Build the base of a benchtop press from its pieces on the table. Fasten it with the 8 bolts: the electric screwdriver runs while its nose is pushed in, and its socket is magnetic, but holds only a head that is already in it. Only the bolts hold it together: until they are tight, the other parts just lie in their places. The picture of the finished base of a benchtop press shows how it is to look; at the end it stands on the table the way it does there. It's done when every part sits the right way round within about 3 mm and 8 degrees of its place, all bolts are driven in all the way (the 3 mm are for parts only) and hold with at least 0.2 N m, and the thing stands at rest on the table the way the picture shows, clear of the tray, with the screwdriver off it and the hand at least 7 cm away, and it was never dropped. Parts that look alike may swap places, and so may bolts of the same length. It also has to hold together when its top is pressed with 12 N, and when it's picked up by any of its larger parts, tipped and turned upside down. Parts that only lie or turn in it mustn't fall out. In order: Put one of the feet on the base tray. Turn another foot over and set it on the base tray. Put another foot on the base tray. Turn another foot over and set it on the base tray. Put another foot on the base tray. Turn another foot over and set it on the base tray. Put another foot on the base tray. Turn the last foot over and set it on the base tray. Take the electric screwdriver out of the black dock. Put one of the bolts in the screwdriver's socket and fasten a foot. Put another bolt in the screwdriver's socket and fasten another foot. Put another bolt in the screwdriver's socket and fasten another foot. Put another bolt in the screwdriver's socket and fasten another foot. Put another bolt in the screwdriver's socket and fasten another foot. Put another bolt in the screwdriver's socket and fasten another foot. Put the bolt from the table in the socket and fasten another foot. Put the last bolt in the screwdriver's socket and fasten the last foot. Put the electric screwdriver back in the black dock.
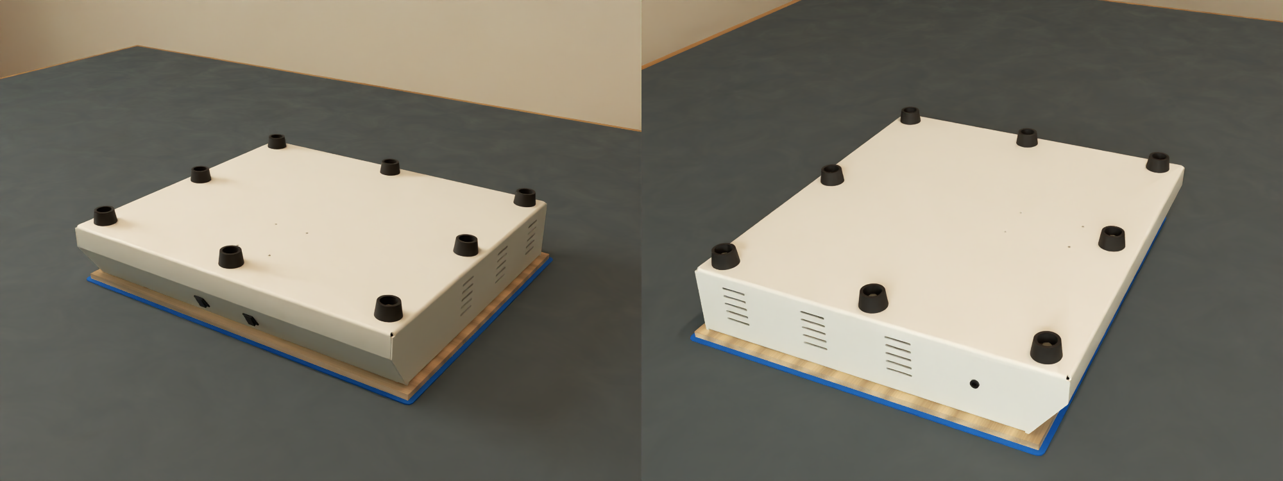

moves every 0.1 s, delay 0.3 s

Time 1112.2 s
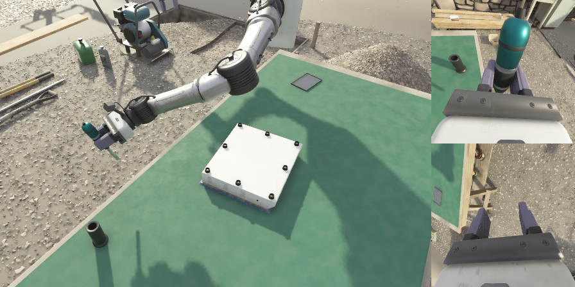C544 R442646638518583447404527511056e503622703 L407662410423529443441499581031e517614435

L503499491
L501499497500499500500
hold
hold
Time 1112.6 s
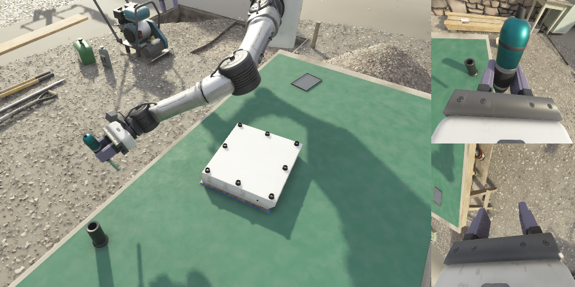C544 R442646638518583447404527511056e503622703 L411662399427527438435499576031e518614435

hold
hold
L500499500
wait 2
R500499500e499504500 Le503506499
hold
Re499506500 L500498500e505509498
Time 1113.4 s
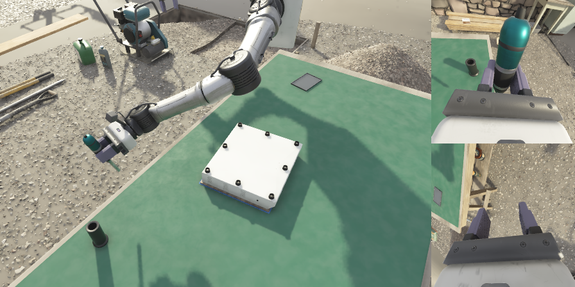C544 R442646638518583447404527511056e503622703 L411662399427527437435499576031e518614435

Le505510498
Le505512498
Le505511498
Le505513498
